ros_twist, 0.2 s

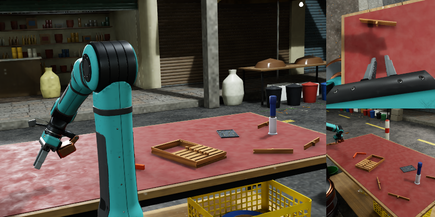R 558 99 96, 4 53 -85, 100 -9 -1, 24. Base. Camera -815 353 532, 85 -50 -19, -51 -86 -5

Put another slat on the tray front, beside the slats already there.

twist: {linear: {x: 0.005, y: 0.225, z: -0.066}, angular: {x: 0.19, y: -0.06, z: -0.60}}
gripper: {position: 0.024}
cmd_vel: {linear: {x: 0.000, y: 0.000}, angular: {z: 0.00}}
